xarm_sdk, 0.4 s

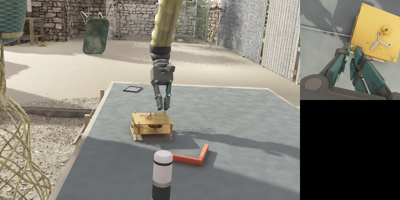R 619 -331 86, -15 -44 -89, -94 33 -1, 12. Camera -41 -1350 428, 49 83 -26, 87 -50 5
arm.set_servo_cartesian([618.5, -331.3, 86.5, -179.6, -27.4, -109.7])
arm.set_gripper_position(93)

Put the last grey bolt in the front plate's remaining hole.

arm.set_servo_cartesian([617.8, -331.9, 101.8, -179.7, -27.5, -109.8])
